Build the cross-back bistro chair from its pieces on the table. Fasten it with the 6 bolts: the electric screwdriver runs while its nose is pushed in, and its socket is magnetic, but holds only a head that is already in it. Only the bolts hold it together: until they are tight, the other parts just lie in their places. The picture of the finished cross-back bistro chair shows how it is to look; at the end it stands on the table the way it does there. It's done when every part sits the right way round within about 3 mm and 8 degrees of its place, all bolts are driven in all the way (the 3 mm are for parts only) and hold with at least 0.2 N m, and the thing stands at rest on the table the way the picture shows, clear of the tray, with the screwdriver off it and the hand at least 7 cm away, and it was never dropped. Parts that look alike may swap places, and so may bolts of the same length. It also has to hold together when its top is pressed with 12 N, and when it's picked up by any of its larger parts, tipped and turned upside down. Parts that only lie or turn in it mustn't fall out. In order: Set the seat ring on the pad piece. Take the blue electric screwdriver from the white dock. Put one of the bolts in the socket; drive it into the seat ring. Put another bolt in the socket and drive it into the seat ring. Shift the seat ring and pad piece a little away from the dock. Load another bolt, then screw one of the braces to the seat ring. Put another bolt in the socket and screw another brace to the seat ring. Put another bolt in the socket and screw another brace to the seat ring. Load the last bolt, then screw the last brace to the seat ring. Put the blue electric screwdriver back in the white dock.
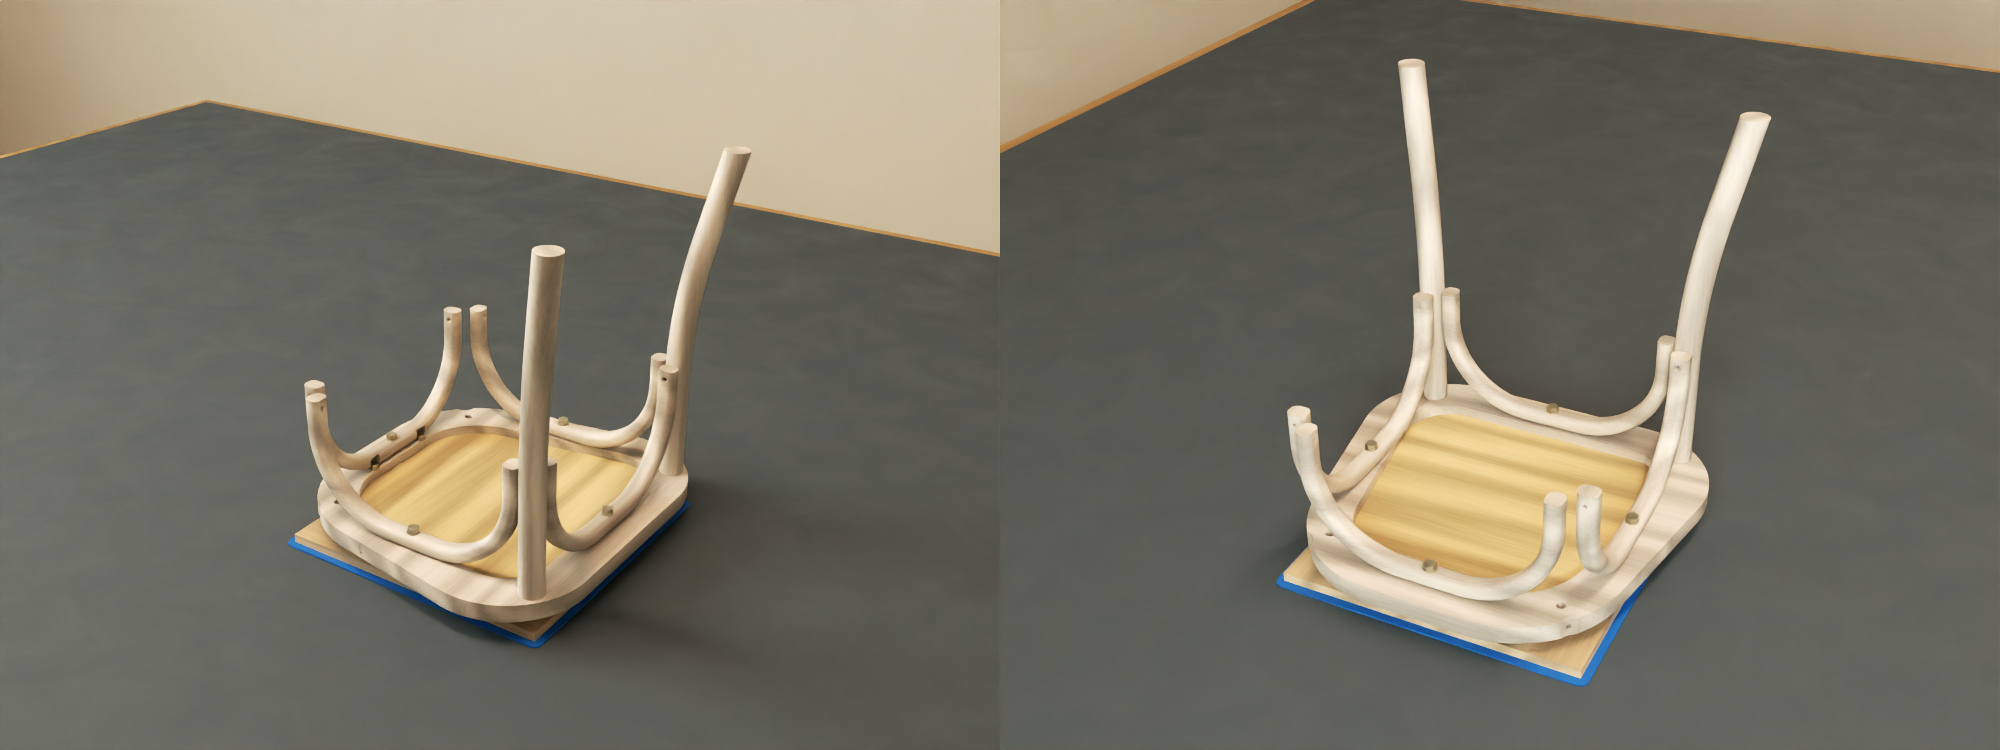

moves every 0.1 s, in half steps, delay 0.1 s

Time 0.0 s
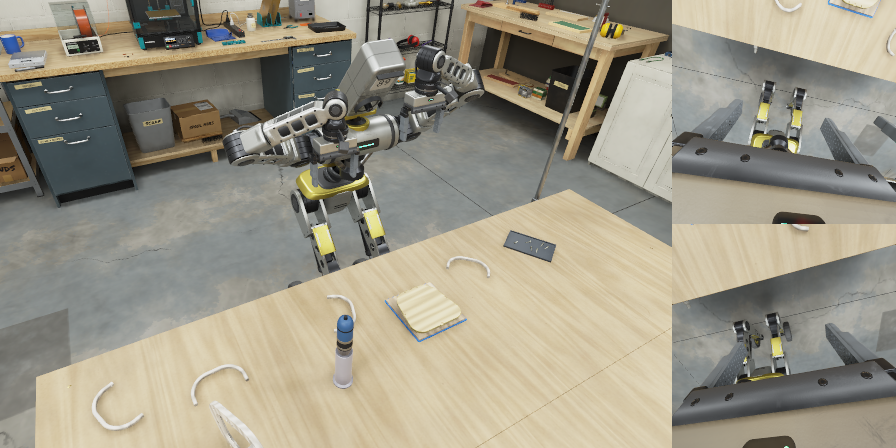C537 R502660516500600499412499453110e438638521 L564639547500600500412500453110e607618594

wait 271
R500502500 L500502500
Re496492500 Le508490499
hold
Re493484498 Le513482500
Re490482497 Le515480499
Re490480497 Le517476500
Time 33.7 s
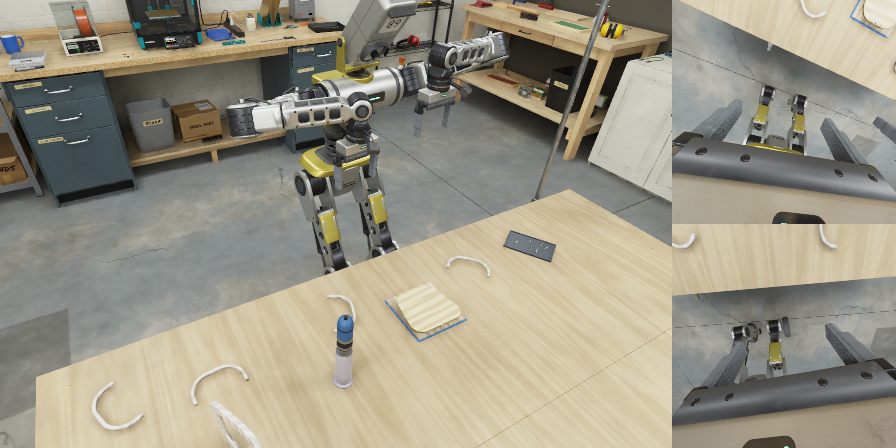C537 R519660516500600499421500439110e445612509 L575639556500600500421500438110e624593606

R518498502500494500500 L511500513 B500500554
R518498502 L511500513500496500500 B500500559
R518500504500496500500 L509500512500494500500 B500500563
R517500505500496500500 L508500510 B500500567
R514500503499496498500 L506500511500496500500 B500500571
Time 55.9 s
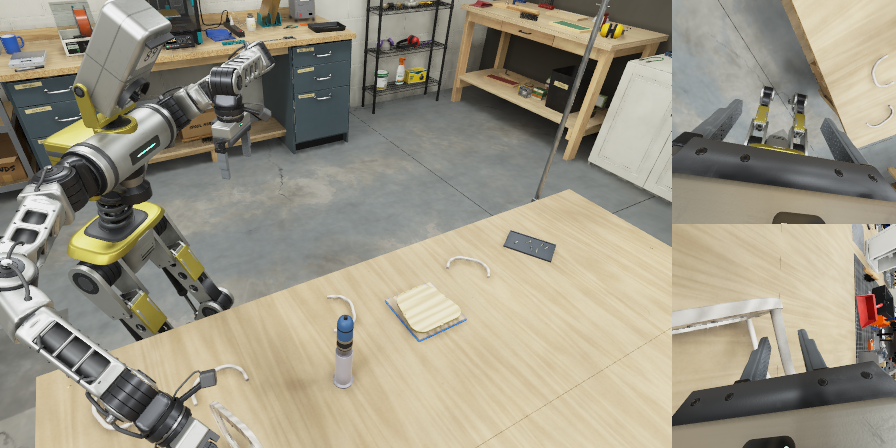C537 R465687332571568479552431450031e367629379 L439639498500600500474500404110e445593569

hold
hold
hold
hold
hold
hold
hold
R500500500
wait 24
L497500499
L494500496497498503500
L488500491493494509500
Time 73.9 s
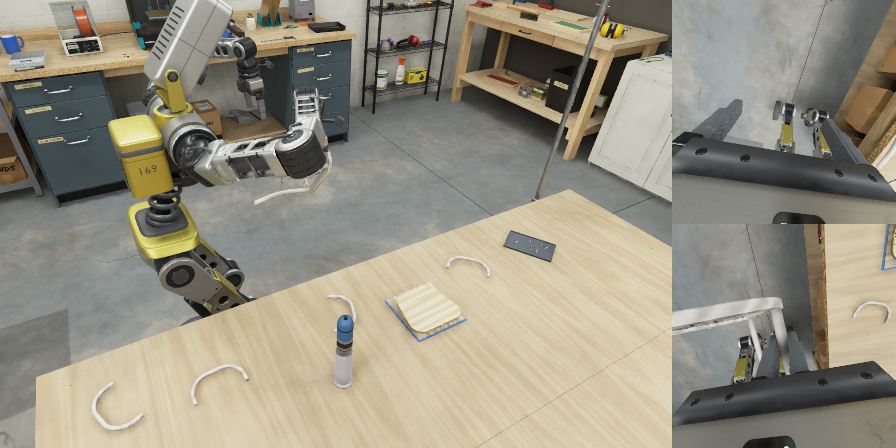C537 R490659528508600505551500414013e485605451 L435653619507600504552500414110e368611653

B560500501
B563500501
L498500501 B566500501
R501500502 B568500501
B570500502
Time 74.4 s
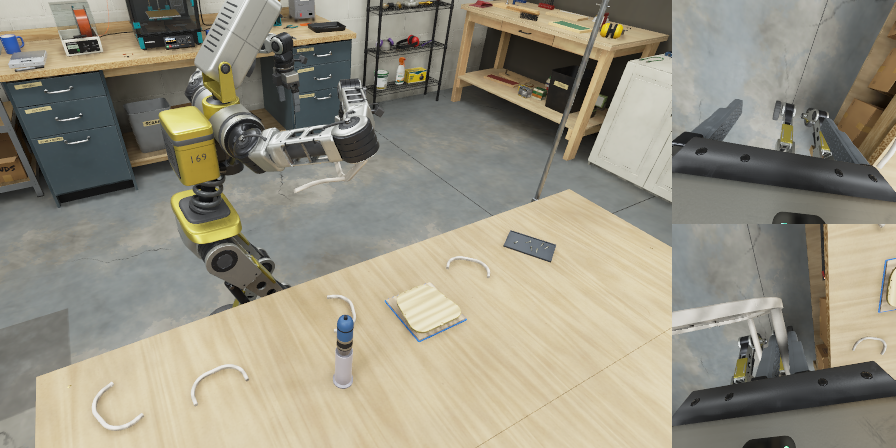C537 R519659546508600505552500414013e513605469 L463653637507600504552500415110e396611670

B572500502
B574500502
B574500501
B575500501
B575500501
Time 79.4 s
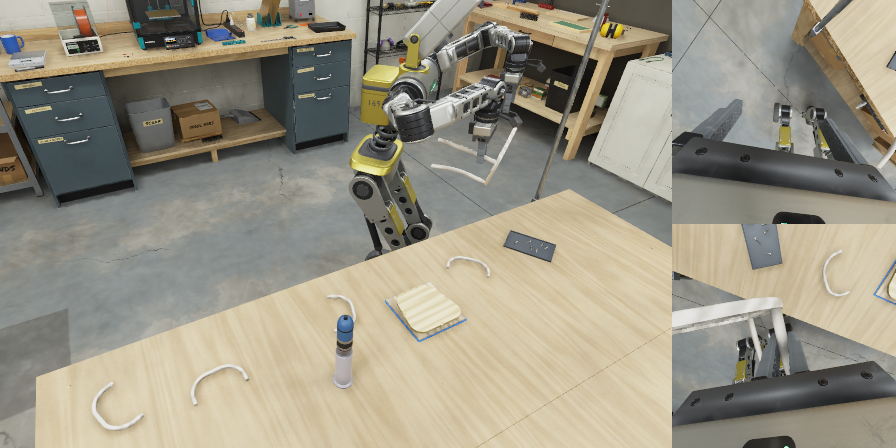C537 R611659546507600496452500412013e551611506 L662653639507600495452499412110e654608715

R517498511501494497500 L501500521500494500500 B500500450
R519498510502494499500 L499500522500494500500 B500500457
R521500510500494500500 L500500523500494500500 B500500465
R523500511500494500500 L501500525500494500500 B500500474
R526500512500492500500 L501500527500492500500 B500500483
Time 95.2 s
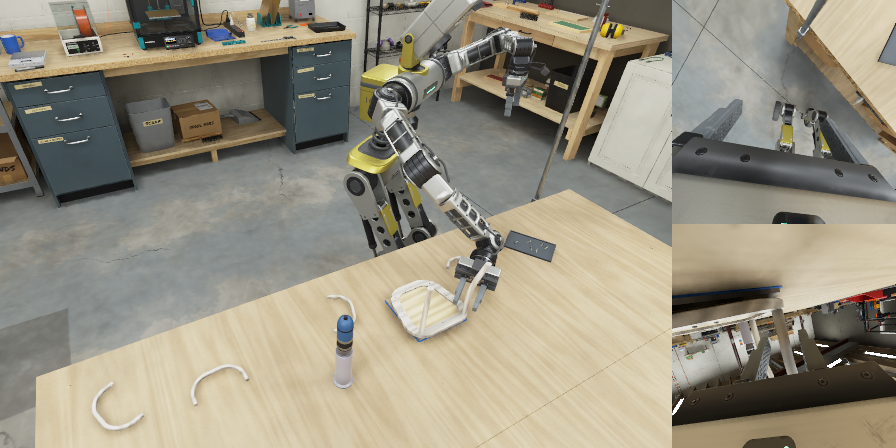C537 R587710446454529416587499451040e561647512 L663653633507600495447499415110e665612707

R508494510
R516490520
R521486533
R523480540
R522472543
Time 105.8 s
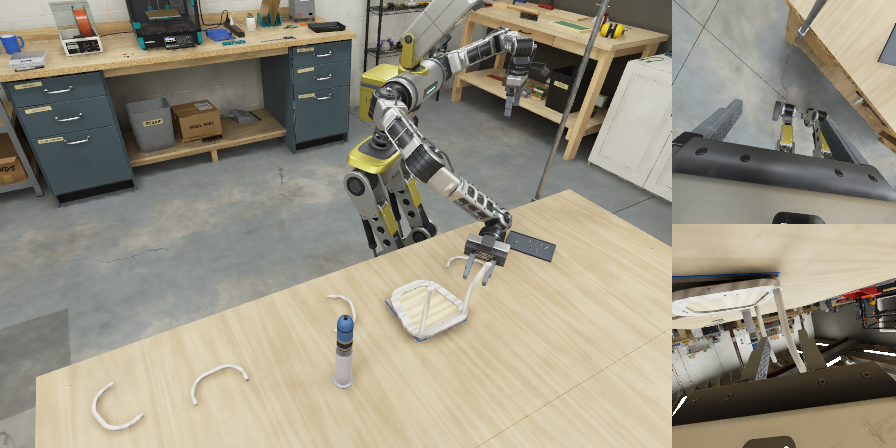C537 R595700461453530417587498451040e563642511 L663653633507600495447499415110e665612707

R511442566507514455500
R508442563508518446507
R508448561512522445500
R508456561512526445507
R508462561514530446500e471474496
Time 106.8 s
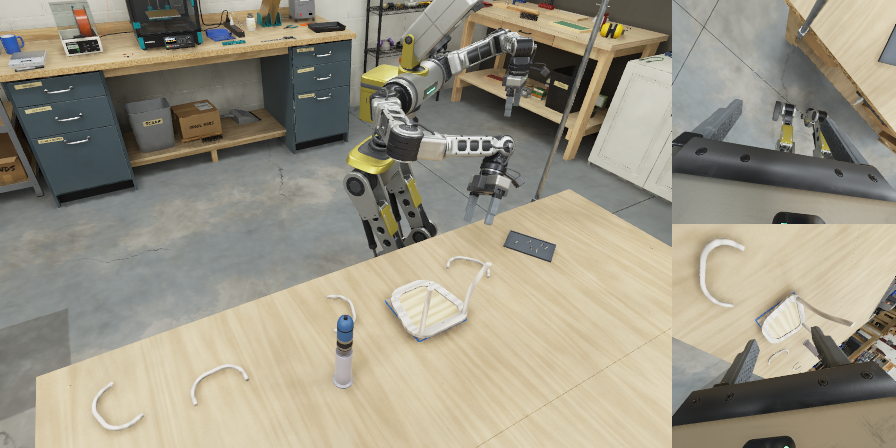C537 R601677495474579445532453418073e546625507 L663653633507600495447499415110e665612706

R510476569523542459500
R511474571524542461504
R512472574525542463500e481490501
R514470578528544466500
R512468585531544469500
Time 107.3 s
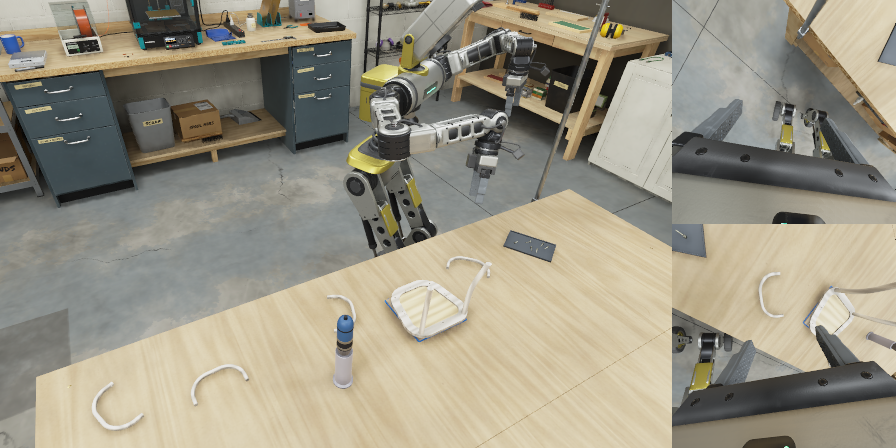C537 R603670514492595471482470406084e540624507 L663653633507600495446499416110e665612706

R510466590530542472500
R510462590525534480500
R508464585517524487500
R506472562509512495500
R502482535
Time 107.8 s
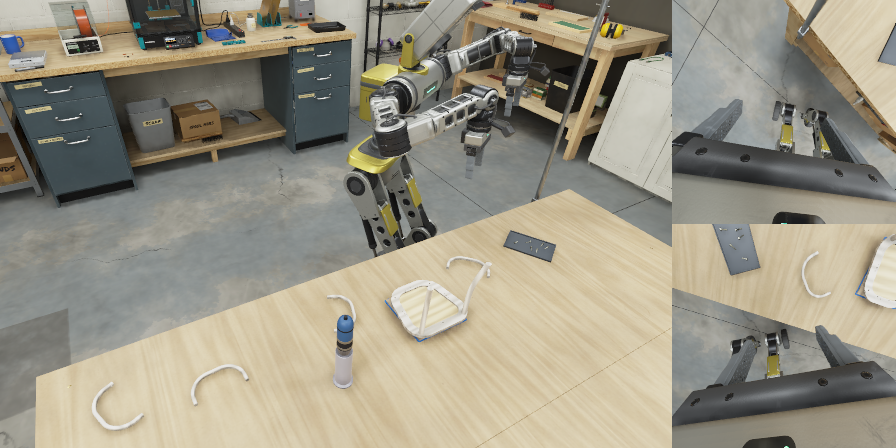C537 R605660538507600494448499415084e540622507 L663653633507600495447499415110e665612707

R502492516
hold
hold
hold
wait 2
R502500499500498500500 L499500503 B500500505
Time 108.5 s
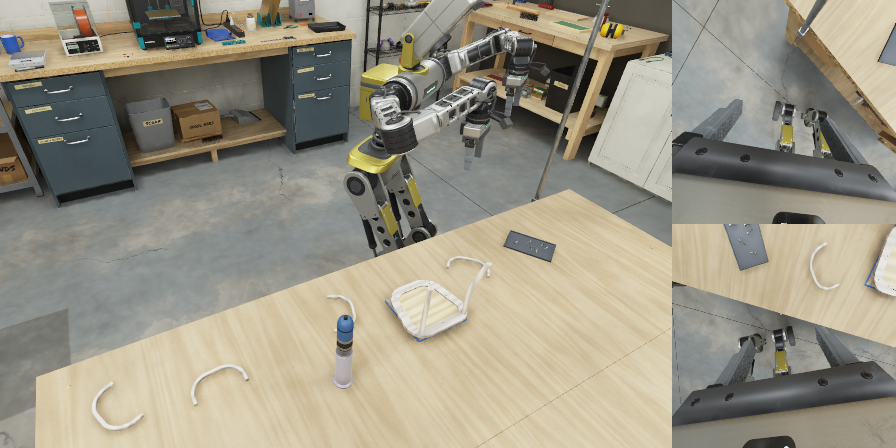C537 R606658543508600495446500416084e542620507 L663653633507600495447499415110e665612707

R508500504e505492502 L499500509500498500500 B500500513
R516500509500496500500 L501500519500494500500 B500500522
R521498511500492500500 L501500525500492500500 B500500530
R524498513500492500500 L499498526500492500500 B500500538
R523500515500494500500 L499500526500494500500 B500500546
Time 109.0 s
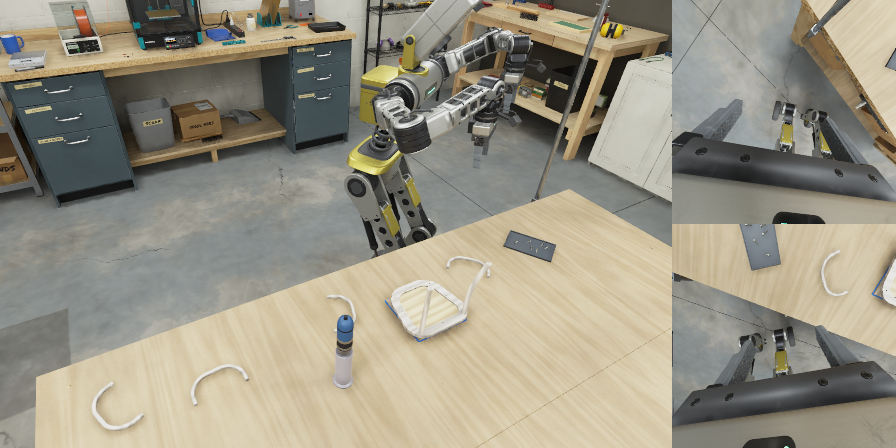C537 R614658547508600496455500411084e553619507 L662653643508600496455499411110e659613716

R521502516500492500500 L499500526500494500500e486502524 B500500553
R520502514500492500500 L496500525500494500500 B500500559
R518500515500494500500 L493500522500494500500 B500500564
R514500514500494500500 L494502519500494500500 B500500570
R512500515 L494500517500494500500 B500500574
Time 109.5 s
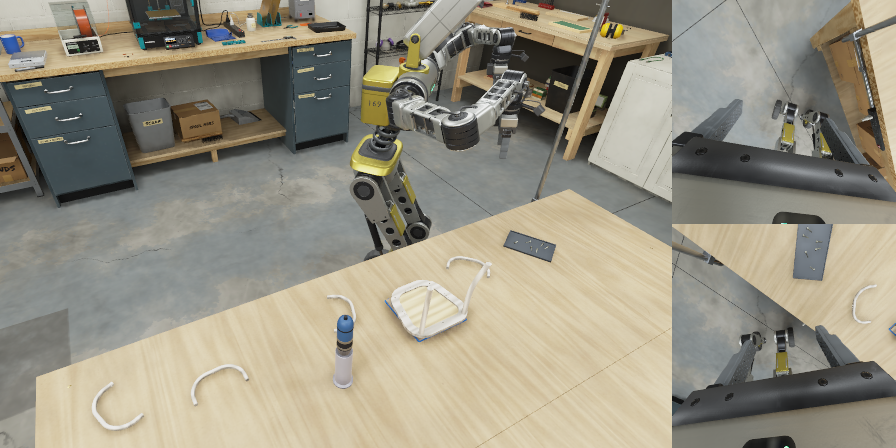C537 R636658565509600498480500402084e586618511 L656653670509600497480499402110e635615739

R509500514499496498500 L493500515 B500500578
R508500510499496498500 L494500513500496500500 B500500580
R505500509500496500500 L495500510 B500500582
R503500508 L496498506500498500500 B500500582
R502500506 L497498503 B500500582
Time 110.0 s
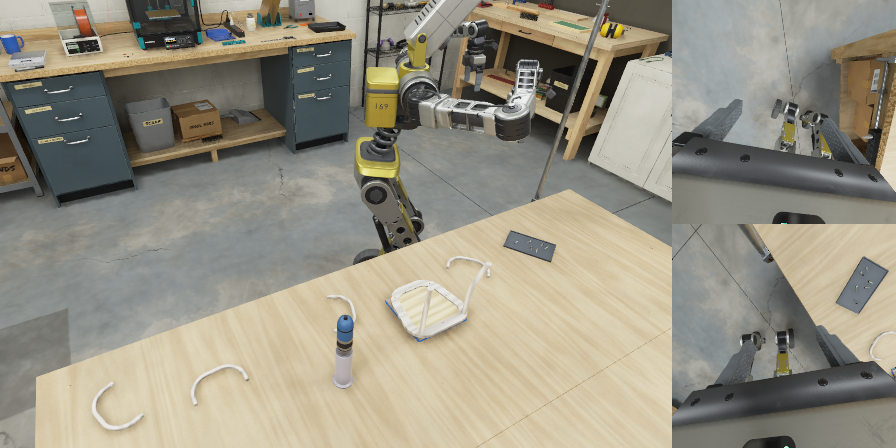C537 R654658594509600501514500401084e623617527 L640653700509600500513499401110e598617759

L498500501 B500500581
R499500498 B500500580
R500498494 L503500497 B500500577
R499498492500502500500 L507500495501502502500 B500500573
R498500490 L508500493 B500500568
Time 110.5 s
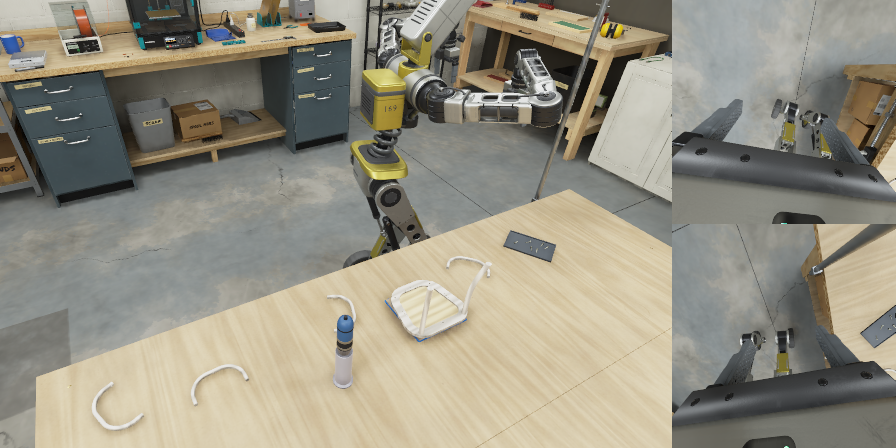C537 R662658624508600504543500410084e653617552 L616653721509600503543499410110e559617765

R499500485502504499500 L512500491500504500500 B500500562
R500500483502506499500 L514500493500504500500 B500500556
R499500481500506500500 L516500492500506500500 B500500550
R501500480500506500500 L518500491500506500500 B500500543
R502500478500506500500 L520500491500506500500 B500500535
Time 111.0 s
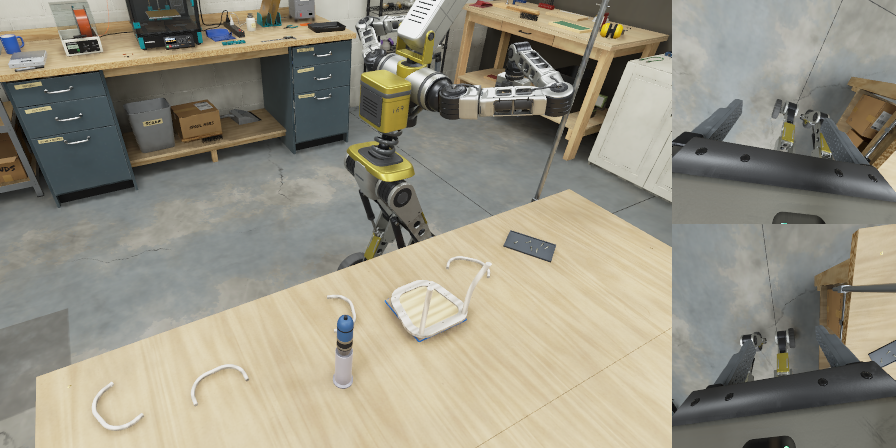C537 R662658644507600506559500419084e668618571 L599653730507600504559499419110e534615762

R502500476500506500500 L522500490500506500500 B500500527
R501500474500506500500 L524500491500508500500 B500500518
R503500473500508500500 L526500490500508500500 B500500510
R502500471500508500500 L526500488500508500500
R502500476500506500500 L522500490502506499500
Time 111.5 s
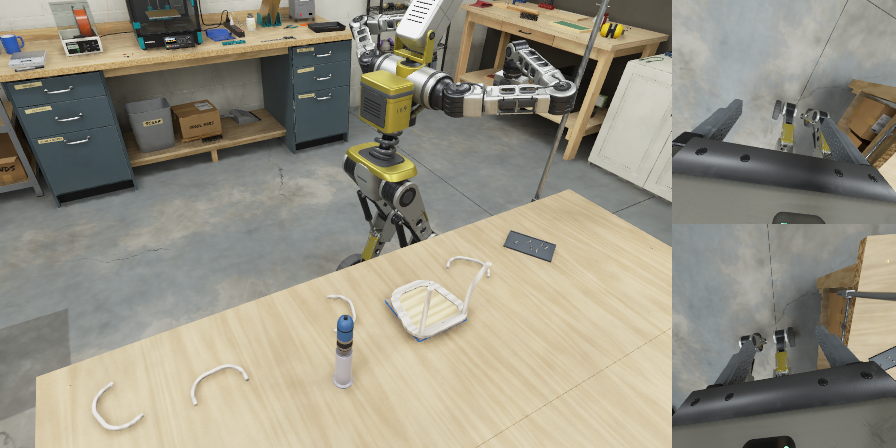C537 R662658647507600506561500421084e672619574 L596653731507600505561499421110e529613759

R502500482500504500500 L516500492502504499500
R501500491 L509500497500502500500
hold
R500500500
hold
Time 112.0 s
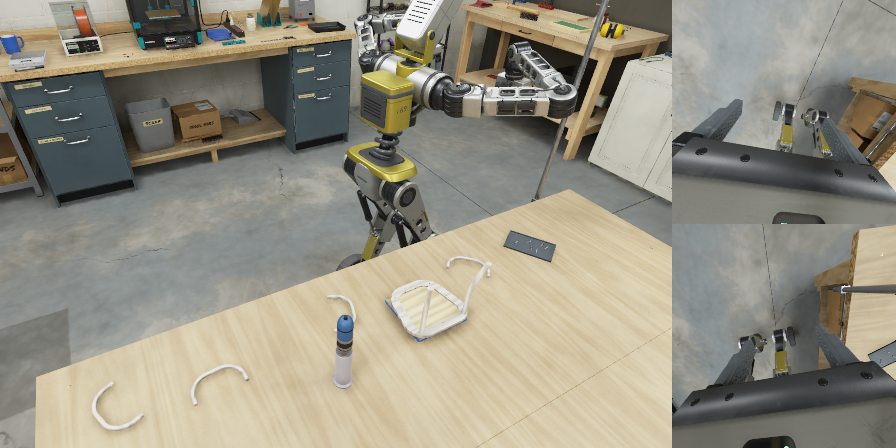C537 R662658643507600506559500419084e671620570 L600653730507600505558500419110e533612759

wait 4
B499500500
B495500500
B490500500
B485500500
B479500500
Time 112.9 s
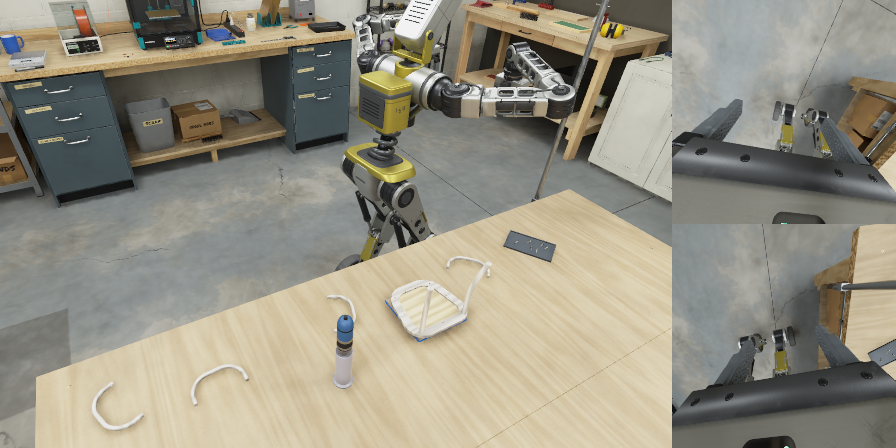C537 R660658641507600506559500419084e669620569 L598653728507600505558500419110e531612758

B474500499
B469500499
R499500498 B464500499
B460500500
B456500500
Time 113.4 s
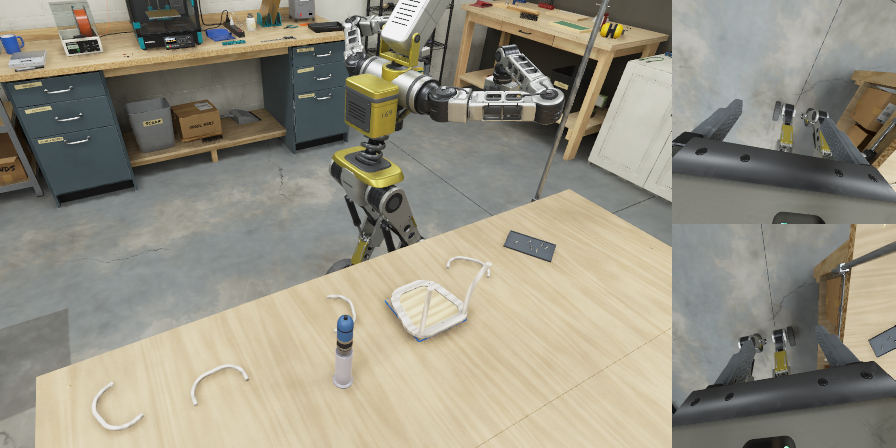C537 R647658632507600506558500419084e657620560 L585653719507600505558500419110e520612750

B451500499
B447500499
L499500498 B444500499
B441500499
B437500499
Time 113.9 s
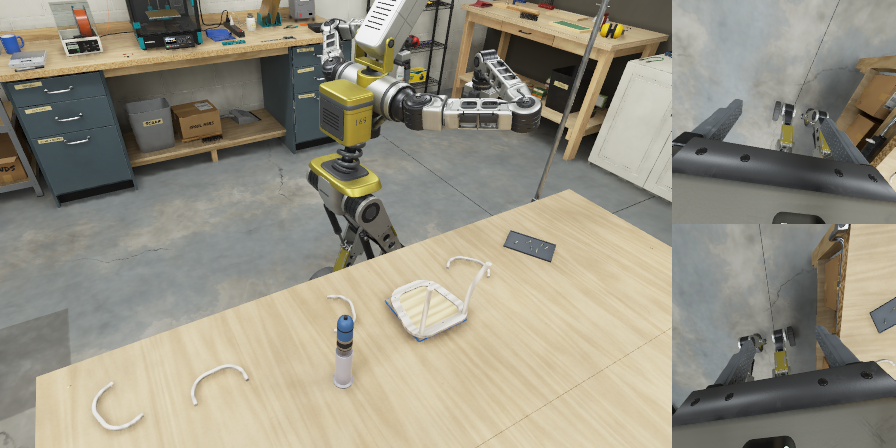C537 R624658615507600506558500419084e635620544 L562653702507600505558500418110e498612734

B434500499
B432500499
B430500499
B428500499
L500498500 B427500499
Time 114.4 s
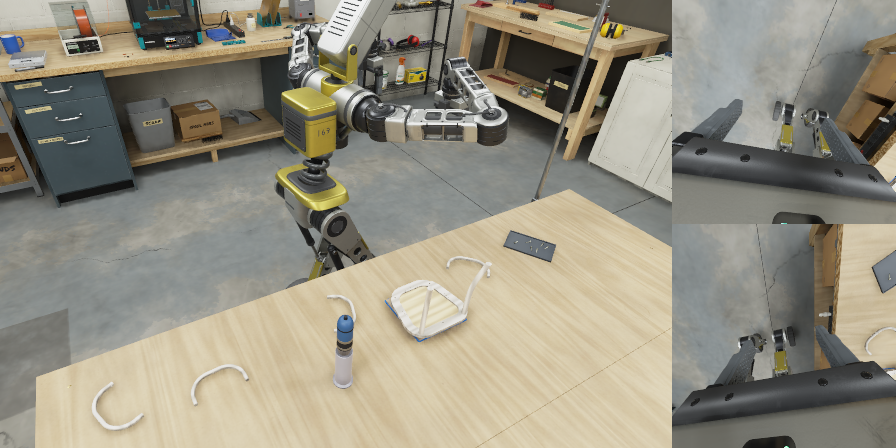C537 R595658593507600506558500418084e605620523 L533653681507600505558500418110e469612713

B426500499
B426500499
B425500499
B425501499
B426501499
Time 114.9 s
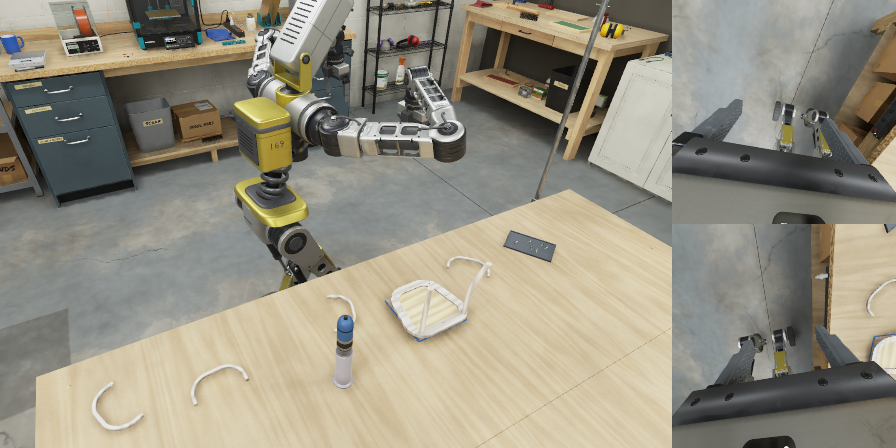C537 R561658570507600506558500418084e572620500 L500653657507600505557500418110e437612690

B427500498
R502500499 L502500499 B428500498
R501500497 B429500499
B431500499
B434500499
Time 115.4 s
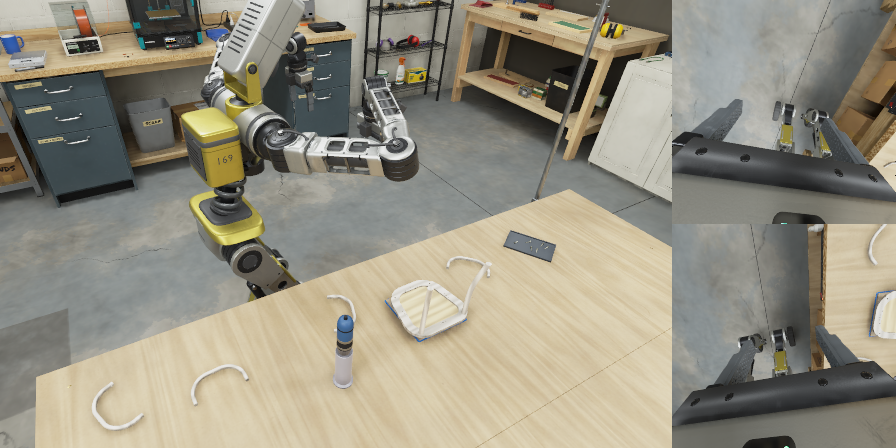C537 R529658547508600506557500418084e539620476 L468653635507600505557500418110e405612668

B437500499
R501500502 B440500499
B443500499
B447500499
R501500502 L499502503 B451500500
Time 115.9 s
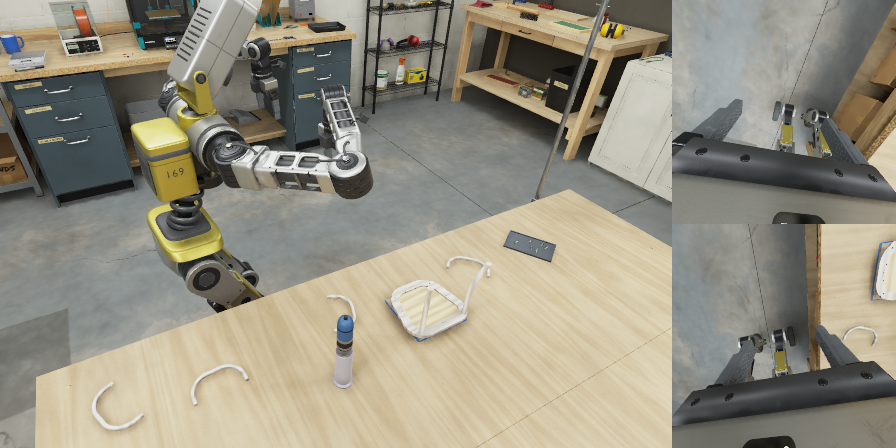C537 R502658528508600506557500418084e511620457 L442653616508600505557500417110e378612649

B455500500
B459500499
L502500499 B463500499
B468500500
L500500500 B473500500
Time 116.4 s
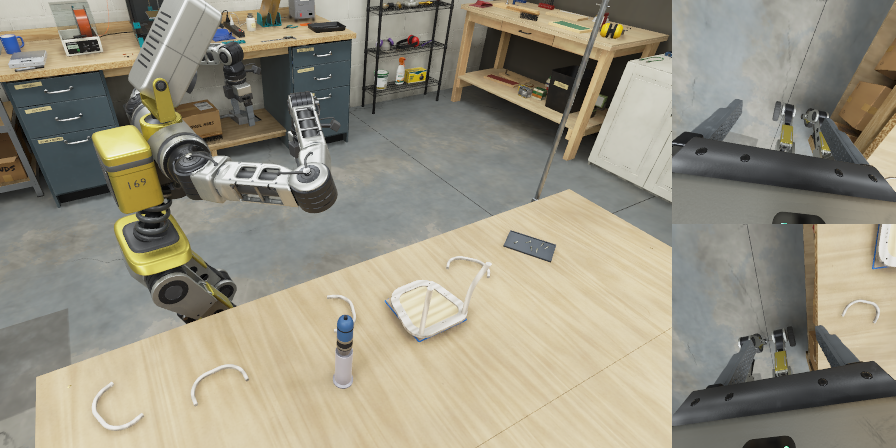C537 R483658515508600506557500418084e491620443 L423653603508600505556500417110e358612636

B478500499
B484500499
B489500500
B494500500
B498500497
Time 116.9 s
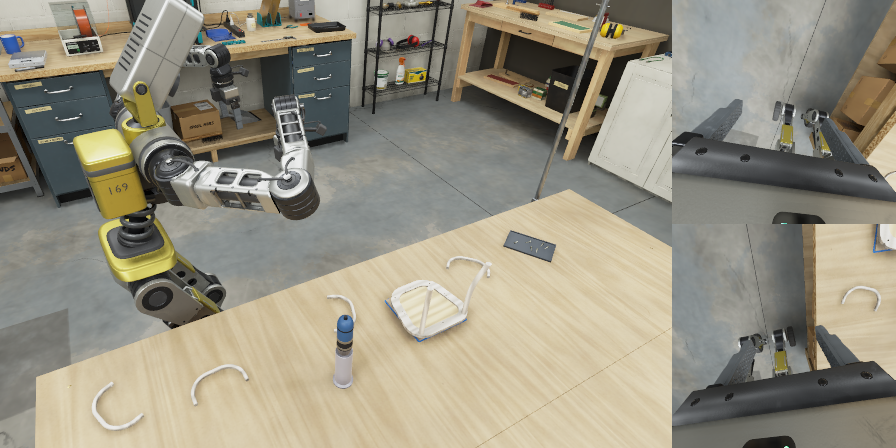C537 R475658510508600506557500418084e482620437 L415653598508600505556500417110e349612630

R500500494500502500500 L508500497500502500500 B500500488
R501500480500506500500 L518500491500506500500 B500500476
R501500468500508500500 L529500485500508500500 B500500463
R499500462500510500500 L533500479500510500500 B500500451
R497500463500510500500 L533500479500510500500 B500500441
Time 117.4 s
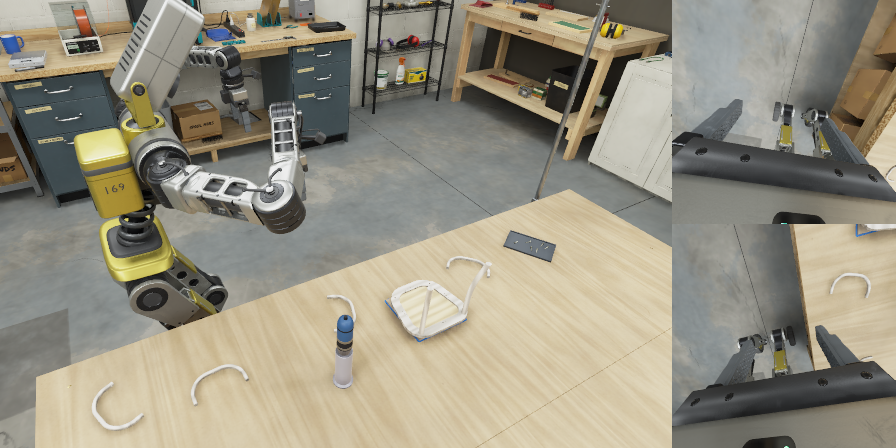C537 R475658496508600505546500411084e476620426 L427653591508600504545499411110e361611630

R495500463500510500500 L527500480500510500500 B500500434
R493500470500508500500 L521500482500508500500 B500500428
R494500477500506500500 L517500483500506500500 B500500425
R494500485500504500500 L512500487500506500500 B500500424
R497500491500504500500 L506500493 B500500425
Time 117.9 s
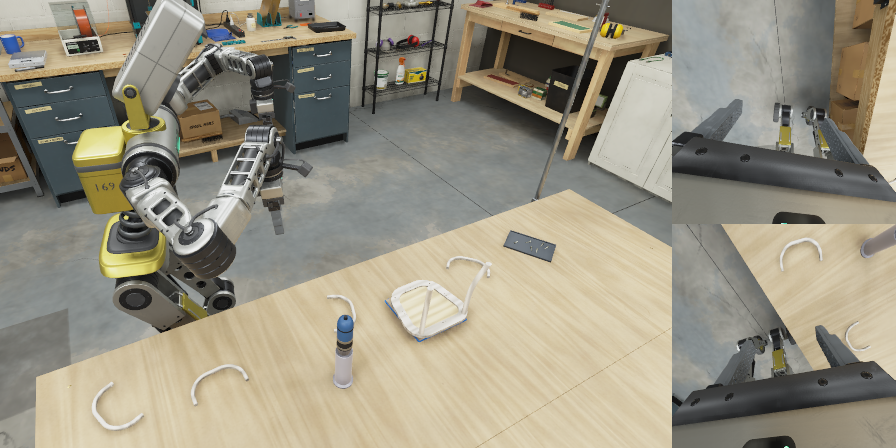C537 R467658462510600502513501401084e446622396 L453653568508600501513500401110e401610625

R497500499 B500500428
R502500506500498500500 L498500505499498498500 B500500434
R507500512500496500500 L491500512500496500500 B500500442
R513500517498494501500 L488500519500494500500 B500500452
R517500524498492501500 L488500526500492500500 B500500464
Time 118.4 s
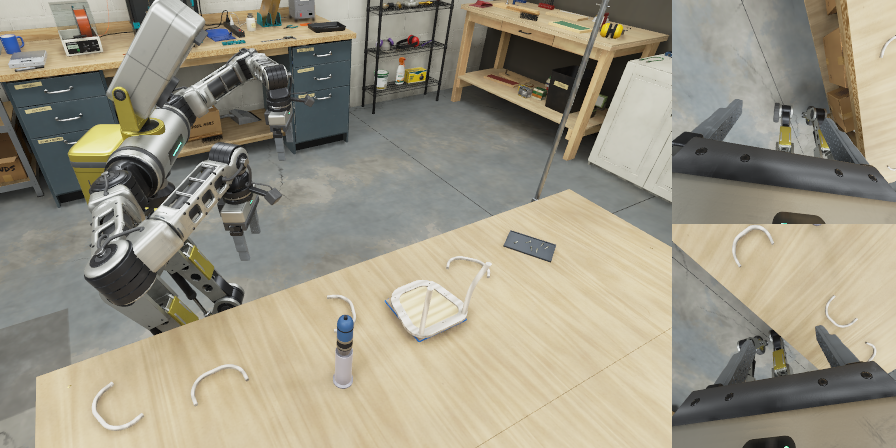C537 R454658441510599500489501401084e416622381 L466653547508600499489500401110e431610614

R521500528500490500500 L488500532500490500500 B500500476
R524500530500490500500 L483500536500490500500 B500500489
R524500530500490500500 L483500536500490500500
R520500527500490500500 L486500531500490500500
R513500519 L490500521
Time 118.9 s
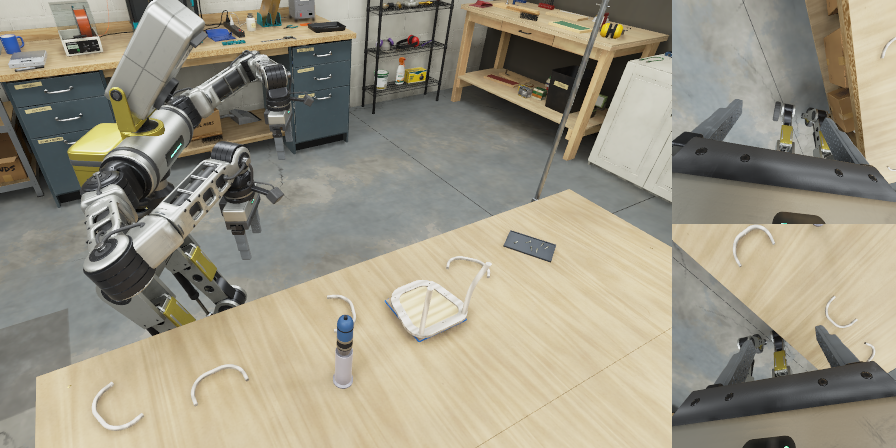C537 R456658444510600499492500400084e416621382 L464653550509600499492500400110e433612615

R505500509 L495500508500498500500
R501500504500498500500 L499500503
hold
hold
hold
hold
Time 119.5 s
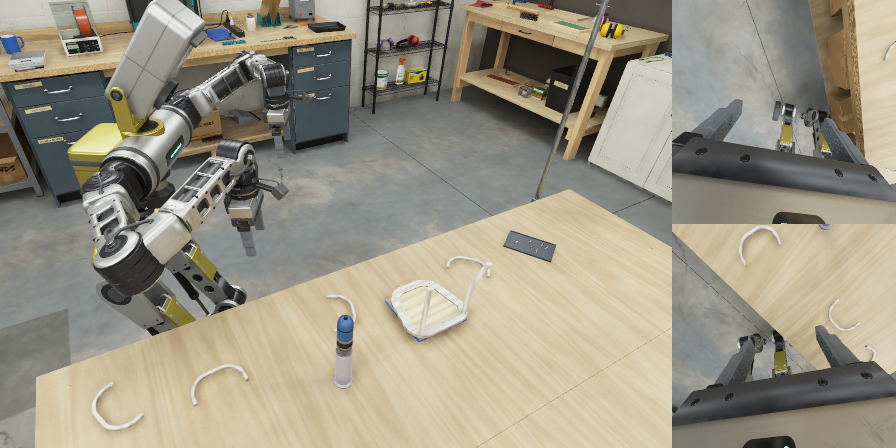C537 R457658446509600499495500400084e419620384 L463653552509600499494499400110e430613618

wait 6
R508500493
R520502484500498500500
R534504471498484501500
R544506458496466501500
R545508456496452501500
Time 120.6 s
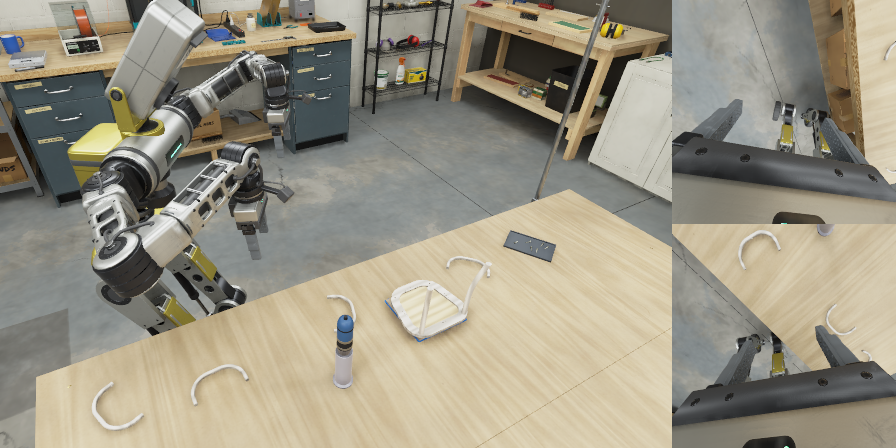C537 R461658442509600499500499400084e418621384 L463653552509600499494499400110e431613618

R542508459496444501500
R538506465496440501500
R537506467494438502500
R533504469494438502500
R529504470496438501500e503498501
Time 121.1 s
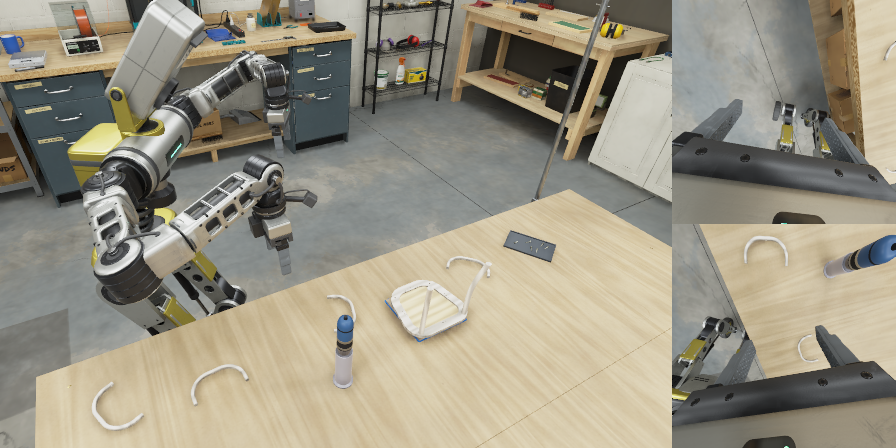C537 R473660432507600500549496413084e419624383 L463653552509600499494499400110e431613618

R530504472496438501500
R533504473496438501500
R533506475496438501500
R532504476496438501500
R529504474496438501500
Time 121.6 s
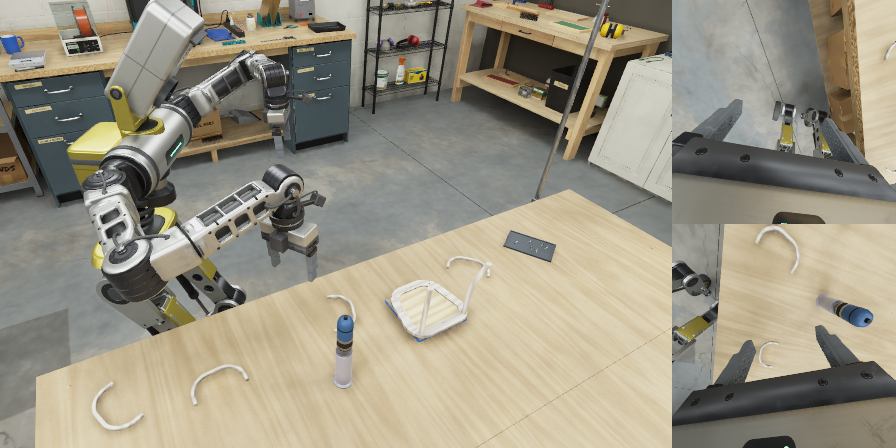C537 R481661424505600500589495454084e421624385 L464653552509600499494499400110e430613618

R527504475498438501500
R529504474498438501500
R531502474498440501500
R529504474498438501500e515494512
R526506473498438501500
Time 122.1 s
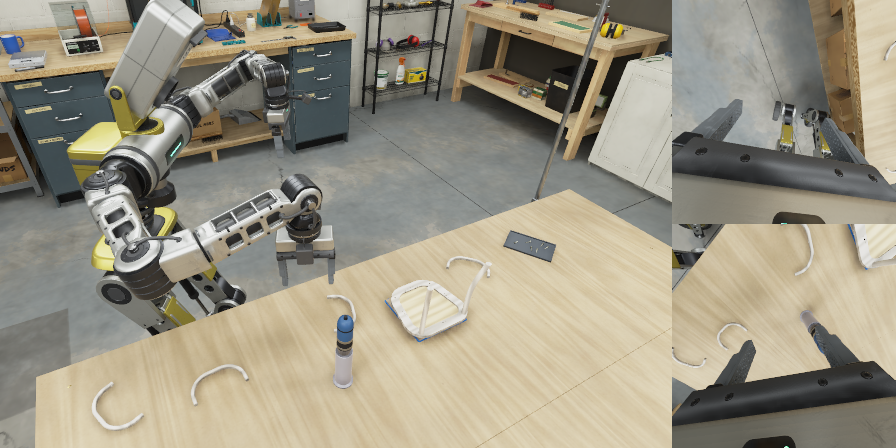C537 R489662417503600500599497509084e425625387 L463653552509600499494499400110e430613618

R528502473498438501500
R534502471498438501500
R537508467499438503500
R541510466499440503500
R547512459498446501500
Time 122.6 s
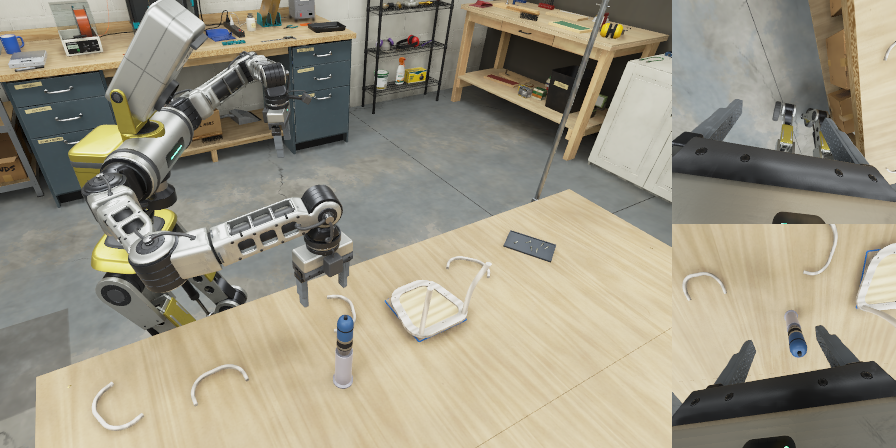C537 R498664409501600500578499563084e430625391 L463653552509600499494499400110e431614617

R552514455498454501500
R539518467500472500500e529494528
R520520484499490498500
R506514493
R501508497
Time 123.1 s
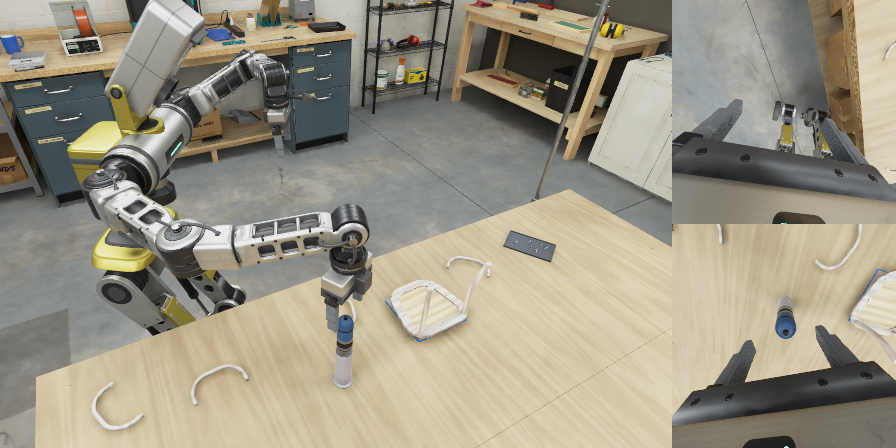C537 R508668401500600500553500585084e437624399 L464653552509600499494499400110e431612618

hold
R500500500500500500500
hold
R500500500
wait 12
R499508503
R500520504500500500495
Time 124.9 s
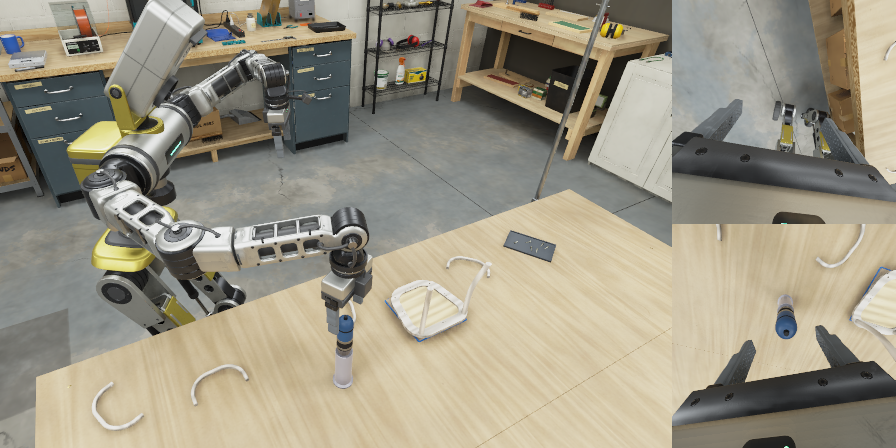C537 R509669400500600499553500585084e437625398 L463653552509600499494499400110e430612618

R498536507
R498548507500500500478
R500556506
R501556504500500500491
R501550502
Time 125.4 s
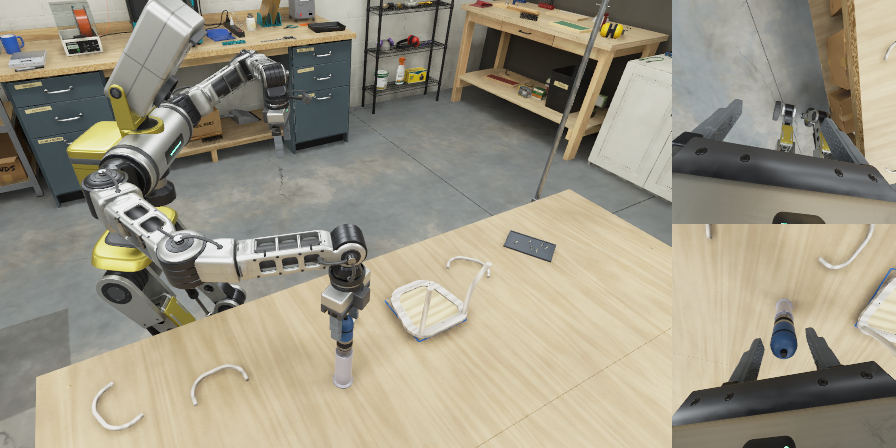C537 R508680402500600499553500585050e436629397 L463653552509600499494499400110e430612618

R500540500
R500526500
R501512502
hold
hold
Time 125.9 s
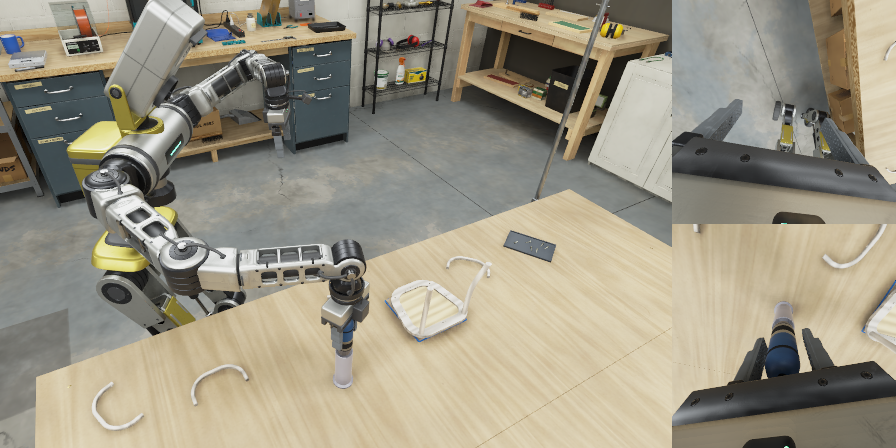C537 R508688402500600499553500585050e436634398 L463653552509600499494499400110e430612618

R500500500500500500460
R500500500500500500460
R500500500500500500460
R501500502502500499490
R501500502502500499490
R501500502500500500490
hold
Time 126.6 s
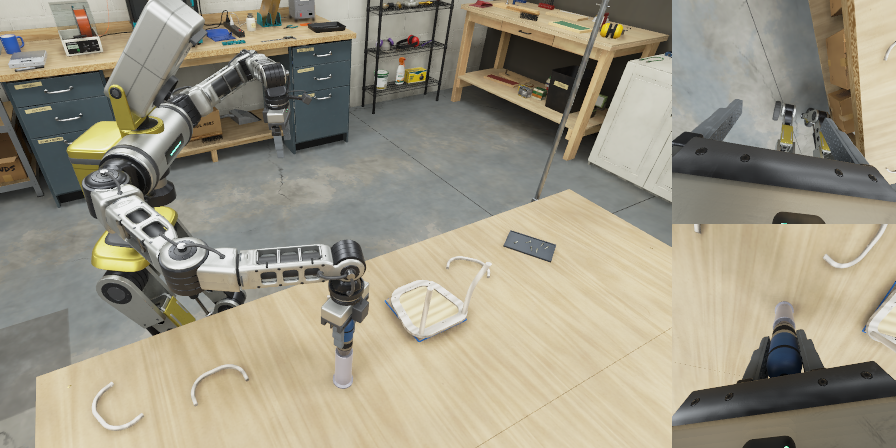C537 R508688402500600499554501584035e436634397 L463653552509600499494499400110e430612618

hold
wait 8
R503496501
R503492501
R503478501
R502464499
